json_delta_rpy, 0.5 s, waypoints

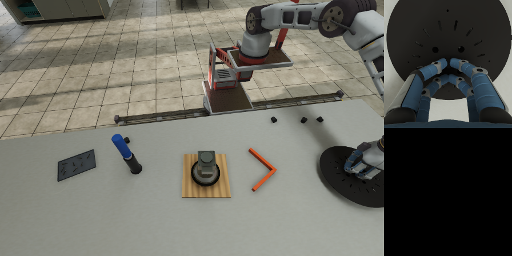R 1030 142 52, 0 0 -100, 77 -64 0, 2, tips 18 -8 147, 18 10 147, -18 6 146, -18 -5 146. Base. Camera 1234 -475 672, -62 6 -78, 13 99 -3

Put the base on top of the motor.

{"arm": {"position": {"x": -27.0, "y": -158.4, "z": 89.1}, "rotation": {"roll": 0.2, "pitch": -0.2, "yaw": -8.9}, "grip": 0.00, "thumb": {"thumb_x": 0.0, "thumb_y": 15.8, "thumb_z": -7.8}, "index": {"index_x": 0.0, "index_y": -21.7, "index_z": -11.8}, "middle": {"middle_x": 0.0, "middle_y": -19.0, "middle_z": -10.0}, "ring": {"ring_x": 0.0, "ring_y": 19.0, "ring_z": -10.4}}, "base": {"forward": 0.0, "left": -0.1, "turn_left": 0.0}}
